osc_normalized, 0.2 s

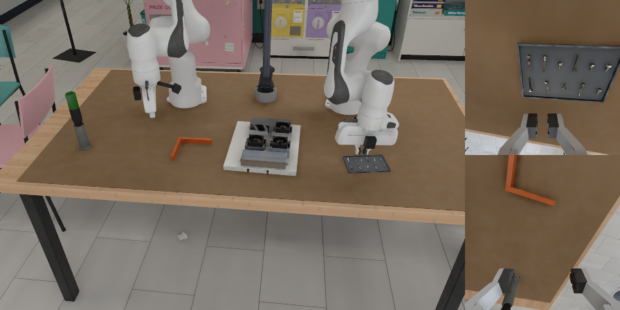R 500 -364 211, 0 1 -100, 96 29 0, 62. L 503 367 78, 1 -7 -100, -18 98 -7, 11. Camera 1746 107 939, -80 -12 -59, -13 99 -3

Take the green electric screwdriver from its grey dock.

[-0.017, -0.261, 0.045, 0.003, 0.000, 0.042, -0.56, 0.009, 0.016, -0.087, 0.065, 0.008, 0.086, 0.72]
